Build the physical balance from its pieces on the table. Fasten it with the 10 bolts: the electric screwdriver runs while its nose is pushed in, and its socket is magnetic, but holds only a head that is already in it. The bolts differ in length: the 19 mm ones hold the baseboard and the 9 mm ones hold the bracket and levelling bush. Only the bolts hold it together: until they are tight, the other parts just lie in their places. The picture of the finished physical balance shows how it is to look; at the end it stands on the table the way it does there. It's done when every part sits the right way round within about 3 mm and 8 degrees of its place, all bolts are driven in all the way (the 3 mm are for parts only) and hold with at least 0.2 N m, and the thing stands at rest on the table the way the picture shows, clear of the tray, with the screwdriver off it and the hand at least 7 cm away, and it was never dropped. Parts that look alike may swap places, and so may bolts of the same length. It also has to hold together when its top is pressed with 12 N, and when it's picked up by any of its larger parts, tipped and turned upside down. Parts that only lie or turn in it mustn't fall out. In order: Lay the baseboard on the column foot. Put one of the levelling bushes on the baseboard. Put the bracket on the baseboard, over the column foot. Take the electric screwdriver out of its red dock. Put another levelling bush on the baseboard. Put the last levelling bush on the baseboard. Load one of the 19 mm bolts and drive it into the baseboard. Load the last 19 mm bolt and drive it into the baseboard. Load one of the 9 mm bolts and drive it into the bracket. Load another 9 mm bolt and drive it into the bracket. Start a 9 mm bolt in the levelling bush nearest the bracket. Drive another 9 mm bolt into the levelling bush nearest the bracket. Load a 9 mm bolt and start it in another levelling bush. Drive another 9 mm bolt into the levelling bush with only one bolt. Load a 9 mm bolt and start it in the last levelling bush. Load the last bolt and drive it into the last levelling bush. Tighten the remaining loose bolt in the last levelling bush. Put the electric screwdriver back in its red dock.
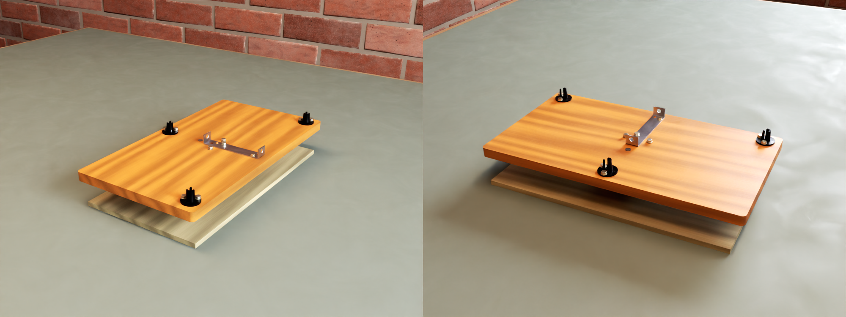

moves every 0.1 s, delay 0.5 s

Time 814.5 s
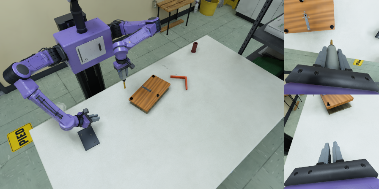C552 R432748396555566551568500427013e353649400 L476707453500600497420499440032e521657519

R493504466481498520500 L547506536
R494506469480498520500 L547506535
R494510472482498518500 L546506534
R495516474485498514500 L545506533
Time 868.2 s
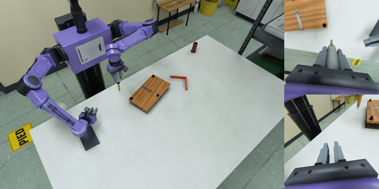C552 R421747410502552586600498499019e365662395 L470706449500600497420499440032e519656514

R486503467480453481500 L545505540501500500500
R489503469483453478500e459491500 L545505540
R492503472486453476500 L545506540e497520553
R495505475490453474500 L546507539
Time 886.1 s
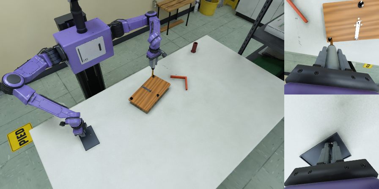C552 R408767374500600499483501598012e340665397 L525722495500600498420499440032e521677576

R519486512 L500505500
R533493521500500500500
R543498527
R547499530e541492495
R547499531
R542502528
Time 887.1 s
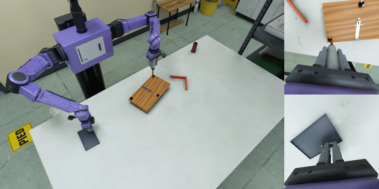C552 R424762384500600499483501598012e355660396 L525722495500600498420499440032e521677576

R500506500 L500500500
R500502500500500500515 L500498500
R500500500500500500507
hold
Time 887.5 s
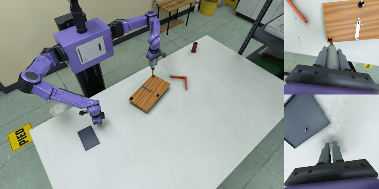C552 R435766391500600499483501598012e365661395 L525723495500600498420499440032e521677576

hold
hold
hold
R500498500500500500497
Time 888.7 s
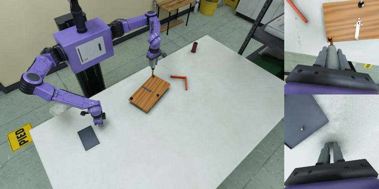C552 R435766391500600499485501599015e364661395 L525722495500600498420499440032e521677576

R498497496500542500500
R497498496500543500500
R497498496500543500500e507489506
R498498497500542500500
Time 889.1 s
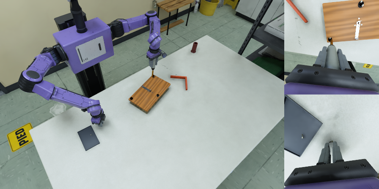C552 R434765390500600499520501598012e365658396 L525722495500600498420499440032e521676576

R498498497500539500500
R499498497500534500500
R498499498500526500500e505494503
R498499498500517500500
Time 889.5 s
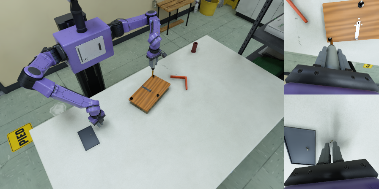C552 R432764389499600499567501574012e368653398 L525722495500600498420499440032e521676576

R499500499500509500500
hold
R500500500
hold
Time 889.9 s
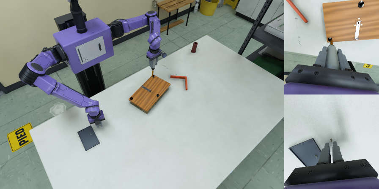C552 R431763388499600499596502528012e371648401 L525722495500600498420499440032e521677576

hold
hold
hold
hold
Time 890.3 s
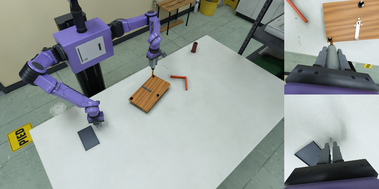C552 R431763388499600499599501517012e372648401 L525722495500600498420499440032e521677576

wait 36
R500505500 L500502500
R500509500500501500500 L500505500
R500512500
R501511500
R500509500
R500506500 L501503500
hold
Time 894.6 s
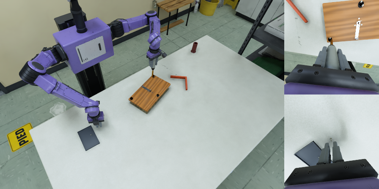C552 R431764388499600499599501517012e372648401 L525722495500600498420499440032e521677576

hold
L500503500
L500504500
hold
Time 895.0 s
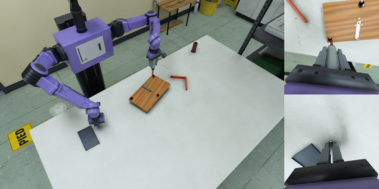C552 R431768388499600499599502516012e374650400 L525723495500600498420499440032e521677576

hold
hold
hold
hold
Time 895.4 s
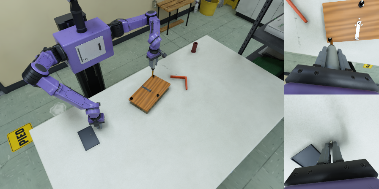C552 R431768388499600499599502516012e374650400 L525723495500600498420499440032e521677576

hold
L500503500
hold
L500504500
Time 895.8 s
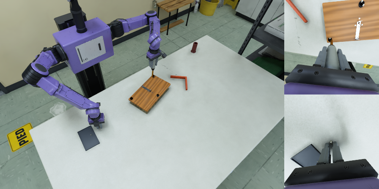C552 R431768388499600499599502516012e374650400 L525723495501600498420499440032e521677576

hold
hold
hold
hold
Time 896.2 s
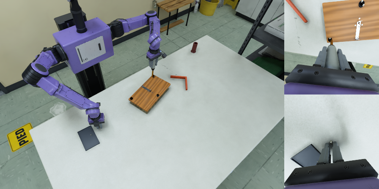C552 R431768388499600499599502516012e374650400 L525723495501600498420499440032e521677576

hold
hold
hold
hold
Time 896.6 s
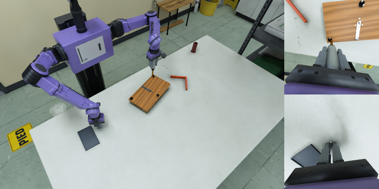C552 R431768388499600499599502516012e374650400 L525723495501600498420499439032e521677577

hold
hold
hold
hold
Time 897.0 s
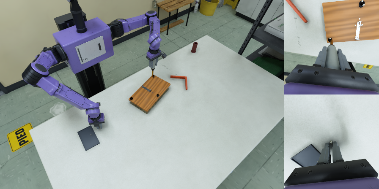C552 R431768388499600499599502516012e374650400 L525723495501600498420499440032e521677577

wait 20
R501501500 L500501500500497500500
R502501500500500500497 L500498500500495500500
L500495500
L500492500500498501500
R501501500500500500497 L500488500
L500485500
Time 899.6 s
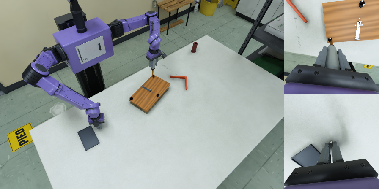C552 R431768388499600499599502516012e374650400 L525723495501600498420499440032e521677577

L500489499
L501493499
hold
hold
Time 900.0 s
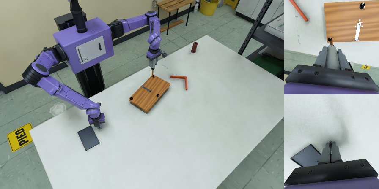C552 R431768388498600499599502516003e374651400 L525721495500600498423499436032e521676576

hold
hold
hold
hold
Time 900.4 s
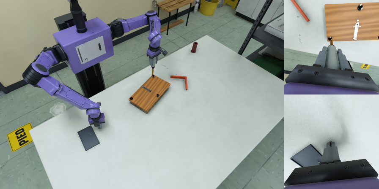C552 R431768388498600499599502516003e374651400 L525718495500600498423499436032e521676576

hold
hold
hold
R500501500500501500496
hold
hold
R500501500500500500509
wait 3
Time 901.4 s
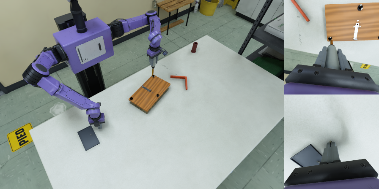C552 R431768388498600499599502516002e374651400 L525718495500600498423499436032e521676576

hold
hold
hold
hold
hold
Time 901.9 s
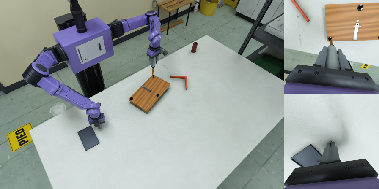C552 R431768388498600500599502516003e374651400 L525718495500600498423499436032e521676576

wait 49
R500499500 L501499500
R500491500 L506499499
R499482503502501500500 L511500499
R499478509509506500500 L510503499
R498481516516511501500e480505495 L506506500
R498485521523515501500 L502507500
R498488525526516501500 L500507500
R499488527527517499500 L499505499
R499489528527518497500 L500504500
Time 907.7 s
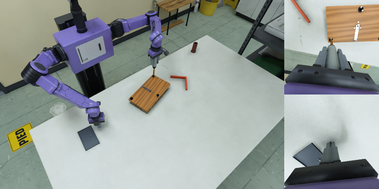C552 R431763389498600503599501513003e372648401 L528719494500600498423499436032e521676576

R499488527527519495500
R499488526528518494500
R501487525527518493500
R502487524527518492500e466526496
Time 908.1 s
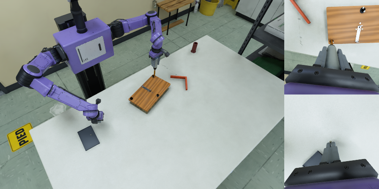C552 R430759397500596528600501497003e366652399 L529721494500600498423499436032e521677576

R503486524526518490500 L500501500
R503487523525518488500
R506487521524518486500
R508487519523518485500
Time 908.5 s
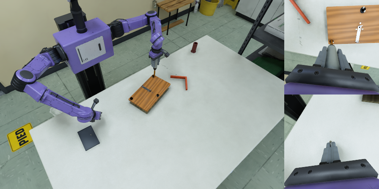C552 R430754408515581556597500474003e357658396 L529722494500600498423499436032e521677576

R511487518523518484500
R513487516522518484500
R514489514520517483500
R514491510517516484500
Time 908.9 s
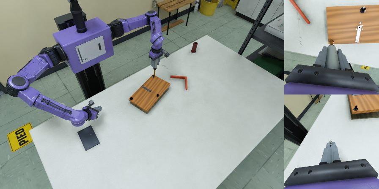C552 R433748418542553573587499451003e342669396 L529722494500600498423499436032e521676576

R512493507513513486500
R510496504509510490500
R505498502
hold
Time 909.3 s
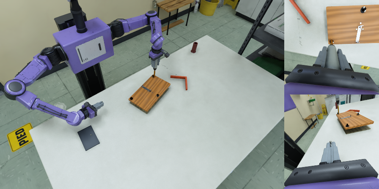C552 R437743424563526573576499435003e336677397 L529722494500600498423499436032e521676576

hold
R500500501
hold
hold
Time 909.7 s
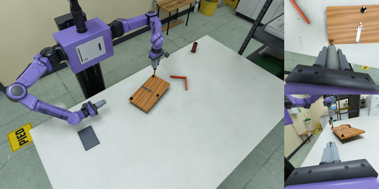C552 R442741427577504564564499423003e333685398 L529722494500600498423499436032e521676576

hold
hold
hold
hold
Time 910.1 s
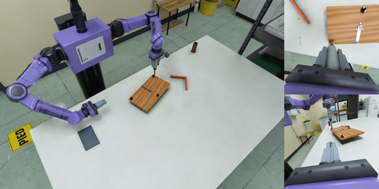C552 R442740427577503564564499423003e333685398 L529722494500600498423499436032e521676576

hold
hold
L500502500
L500505500
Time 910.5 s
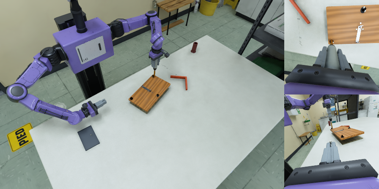C552 R442741427577503564564499423003e333685398 L529722494500600498423499436032e521676576

L500506500
hold
hold
hold
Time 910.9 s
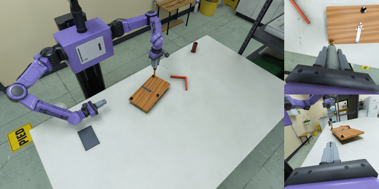C552 R442740427577503564564499423003e333685398 L529722494500600498423499436032e521676576

hold
hold
hold
L500504500
